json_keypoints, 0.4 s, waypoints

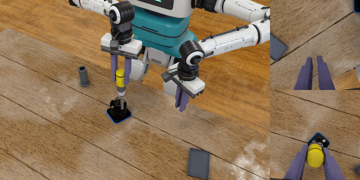R 506 71 235, 12 2 -99, 14 -99 0, 34. L 443 291 148, 0 0 -100, -42 -91 0, 12. Base. Camera 1085 457 945, -58 -33 -74, -49 87 0
{"right": {"points": [491.5, 69.3, 354.6, 501.7, 98.1, 235.5, 509.6, 44.3, 235.5]}, "left": {"points": [443.5, 291.4, 267.9, 436.7, 276.8, 147.9, 450.2, 305.9, 147.9]}, "base": [0.0, 0.0, 0.000]}

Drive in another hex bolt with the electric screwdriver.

{"right": {"points": [493.4, 69.8, 354.1, 504.4, 93.4, 234.9, 510.7, 50.0, 235.0]}, "left": {"points": [443.3, 291.3, 268.0, 436.6, 276.7, 148.0, 450.0, 305.8, 148.0]}}
